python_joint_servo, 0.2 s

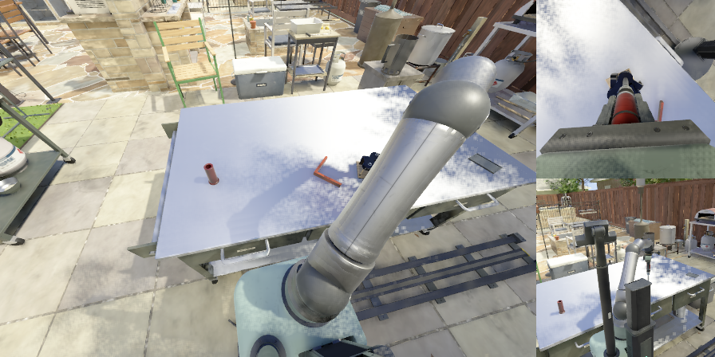R joints 51 34 -6 68 4 78 -100, 391 -493 226, 0 1 -100, -69 73 1, 33. Torso joints 408. Base. Head -13 52. Camera 5 133 653, 60 -14 -78, -23 -97 0
arm.servo_j([0.899, 0.601, -0.101, 1.191, 0.063, 1.355, -1.753])
arm.gripper.move(0.033)
torso.move(0.408)
base.move(0.000, 0.000, 0.000)
head.move(-0.234, 0.902)

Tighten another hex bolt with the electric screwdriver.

arm.servo_j([0.900, 0.606, -0.100, 1.200, 0.067, 1.343, -1.754])
arm.gripper.move(0.024)
